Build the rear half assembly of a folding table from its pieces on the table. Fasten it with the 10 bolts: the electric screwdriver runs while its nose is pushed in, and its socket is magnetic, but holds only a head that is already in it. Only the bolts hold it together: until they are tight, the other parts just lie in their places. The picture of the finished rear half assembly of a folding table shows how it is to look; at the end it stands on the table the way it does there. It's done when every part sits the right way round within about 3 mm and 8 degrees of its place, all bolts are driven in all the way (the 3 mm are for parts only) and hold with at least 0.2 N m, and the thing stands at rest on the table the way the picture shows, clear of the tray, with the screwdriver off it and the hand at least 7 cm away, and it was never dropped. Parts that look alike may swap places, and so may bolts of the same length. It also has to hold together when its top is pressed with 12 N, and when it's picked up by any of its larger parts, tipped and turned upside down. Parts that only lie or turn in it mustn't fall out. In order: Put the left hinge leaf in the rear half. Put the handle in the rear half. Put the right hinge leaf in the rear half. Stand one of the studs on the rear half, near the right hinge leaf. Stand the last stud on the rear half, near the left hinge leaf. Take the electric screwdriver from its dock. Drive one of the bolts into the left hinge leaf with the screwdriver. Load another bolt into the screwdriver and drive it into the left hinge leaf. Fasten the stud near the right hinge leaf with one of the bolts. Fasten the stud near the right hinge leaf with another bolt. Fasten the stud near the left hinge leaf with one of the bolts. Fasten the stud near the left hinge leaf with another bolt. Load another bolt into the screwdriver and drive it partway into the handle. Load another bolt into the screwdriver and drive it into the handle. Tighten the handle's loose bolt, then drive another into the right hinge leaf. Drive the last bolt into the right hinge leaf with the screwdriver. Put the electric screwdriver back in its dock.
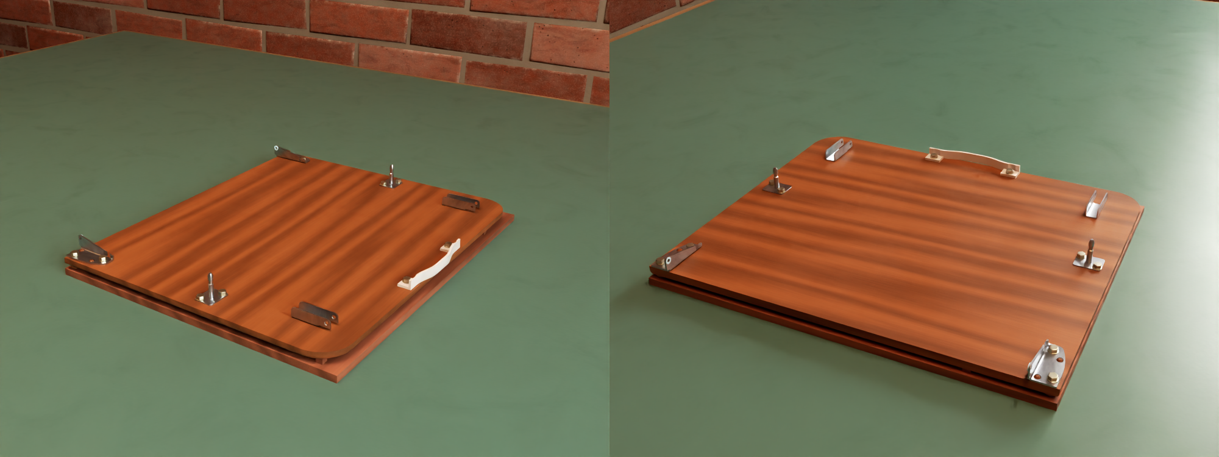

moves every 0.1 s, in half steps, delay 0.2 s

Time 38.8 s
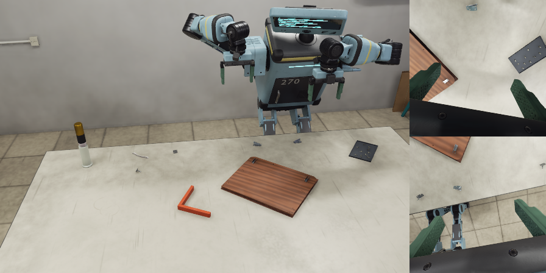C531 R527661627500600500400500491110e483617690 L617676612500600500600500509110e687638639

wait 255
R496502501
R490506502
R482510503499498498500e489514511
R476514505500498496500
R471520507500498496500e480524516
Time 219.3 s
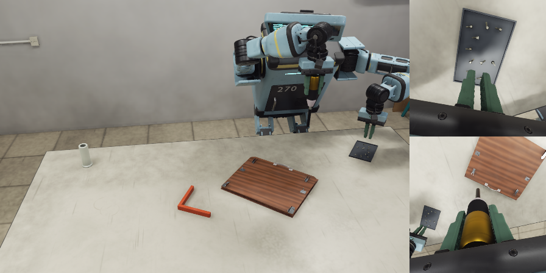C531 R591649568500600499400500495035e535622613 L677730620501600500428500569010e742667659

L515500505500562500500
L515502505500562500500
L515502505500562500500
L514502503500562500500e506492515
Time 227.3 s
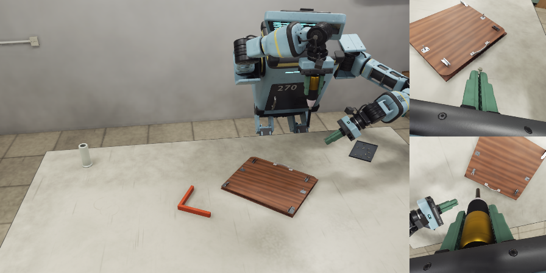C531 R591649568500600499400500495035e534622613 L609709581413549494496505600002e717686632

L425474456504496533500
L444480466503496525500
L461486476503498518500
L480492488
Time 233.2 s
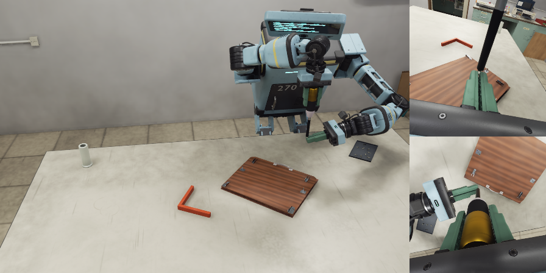C531 R591660569501600499400501494035e530628610 L591698569403524493493500600002e700695626

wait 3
R500498500 L500498500
hold
hold
L501500502
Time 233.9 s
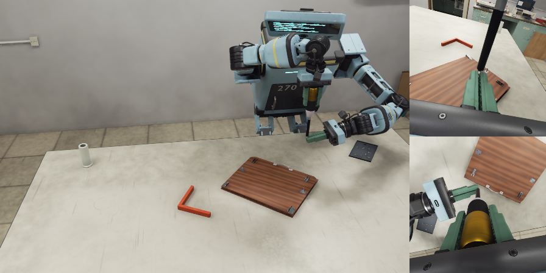C531 R591660568500600499400500494035e530628610 L591698569403524493493500600002e700694625

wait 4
L500498500501500502500
R500498500500498500500
R500498500500472500500
R500500500500438500500
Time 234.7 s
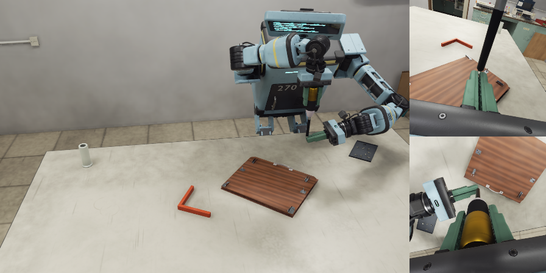C531 R591660568501600499400501494035e530628610 L591698569403523493493500600002e700695626

R500500500500418500500
R500498500500412500500e499506498
R501498502500410500500e500490504
R501496502498410501500
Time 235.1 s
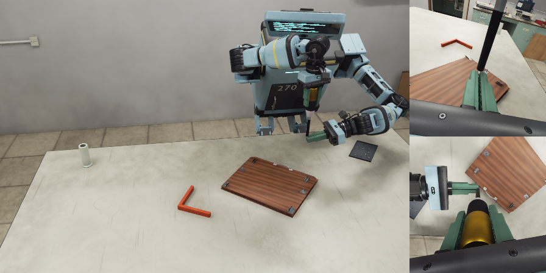C531 R591660568501600500414501449035e530630609 L591698569403523493493500600001e700695626

R501498502500424500500e502500499 L501500502
R502498499500444500500
R500498500500478500500
R500498500500510500500
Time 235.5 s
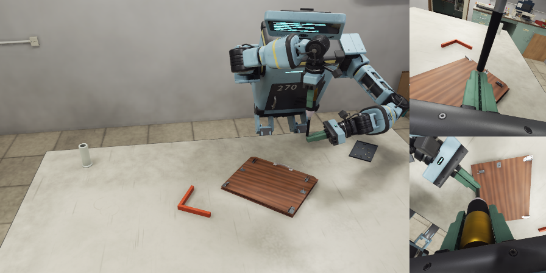C531 R591660568501600500463501407035e530629610 L591698569403523493492500600002e700695626

R498498501500518500500
hold
R500498500
hold
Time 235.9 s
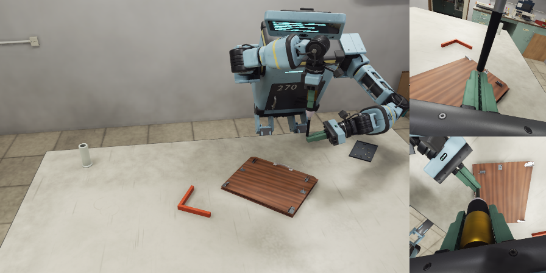C531 R591660569501600500457501410035e530630609 L591698569403523493493500600002e700695626

hold
hold
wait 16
L500502500500500500514
L500502500500500500509
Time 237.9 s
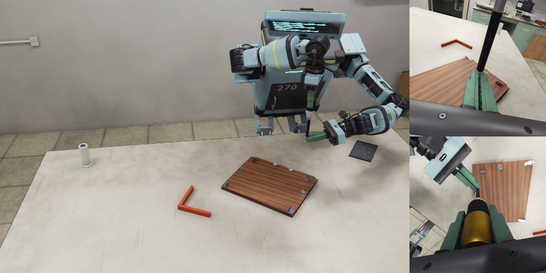C531 R591660568501600500457501410035e530630609 L591698569403523493493500600002e700695626

L500500500
hold
hold
hold
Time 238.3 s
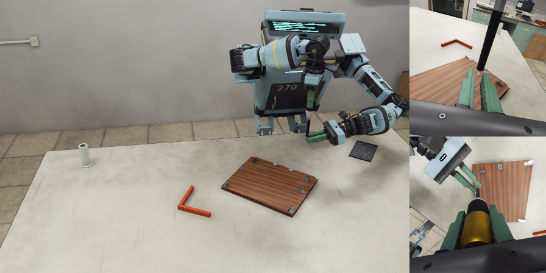C531 R591660568501600500457501410035e530630609 L591698569403523493493500600011e700695626

hold
R491490499 L514500503
R482482498 L534502504499500498500
R460496496 L559506509498500490500
R436522495e441512508 L578512519497502480500
